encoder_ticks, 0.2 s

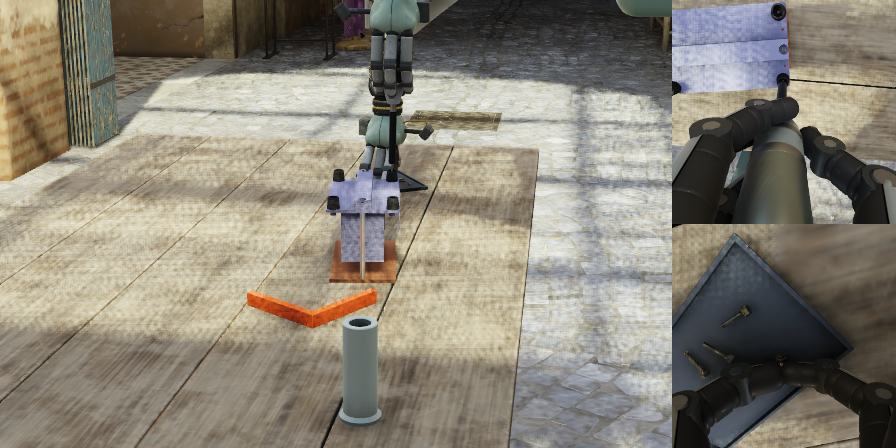R joints 66 52 -105 67 -52 0 27, 516 -443 4, 1 3 -100, 17 98 3, 0, tips 0 -8 128, 23 94 136, 0 5 130, -23 90 139. L joints 110 -4 -114 97 -64 16 -80, 448 -77 271, 1 2 -100, 0 -100 -2, 24, tips 0 18 144, 23 1 145, 0 -24 146, -23 3 143. Torso joints 833. Camera 193 1647 568, 19 -94 -29, -98 -20 -1
2803,2635,855,2809,1453,2054,2354,0,0,-8,128,23,94,136,0,5,130,-23,90,139,3296,2002,756,3146,1320,2234,1141,24,0,18,144,23,1,145,0,-24,146,-23,3,143,833

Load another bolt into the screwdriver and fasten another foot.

2803,2632,853,2807,1451,2051,2355,0,0,-5,127,23,94,136,0,0,128,-23,89,139,3294,2000,756,3144,1320,2233,1141,10,0,0,137,23,1,145,0,2,135,-23,3,143,833
